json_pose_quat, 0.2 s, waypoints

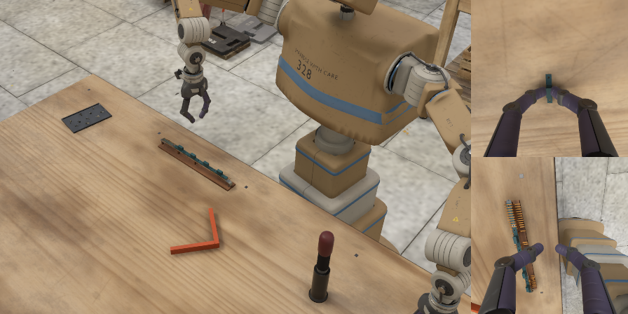R 332 -296 111, -1 -1 -100, -100 -1 1, 18, tips 0 -18 146, 0 17 147. L 367 617 17, 0 0 -100, -5 100 0, 3, tips 0 9 146, 0 -11 146. Base. Camera 1116 844 1178, -47 -57 -67, -76 65 -1
{"right": {"position": [0.332, -0.296, 0.111], "rotation": [0.009, 0.710, -0.704, -0.002], "gripper": 0.018, "thumb": [0.000, -0.018, 0.146], "index": [0.000, 0.017, 0.147]}, "left": {"position": [0.367, 0.617, 0.017], "rotation": [0.000, 0.023, -1.000, 0.001], "gripper": 0.003, "thumb": [0.000, 0.009, 0.146], "index": [0.000, -0.011, 0.146]}, "base": [0.000, 0.000, 0.000]}

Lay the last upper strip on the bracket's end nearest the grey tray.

{"right": {"rotation": [0.007, 0.710, -0.704, 0.000], "gripper": 0.019, "index": [0.000, 0.018, 0.147]}, "left": {"position": [0.367, 0.617, 0.018], "rotation": [-0.002, 0.019, -1.000, -0.001], "gripper": 0.000, "thumb": [0.000, 0.000, 0.142], "index": [0.000, 0.001, 0.141]}, "base": [0.000, 0.001, 0.000]}
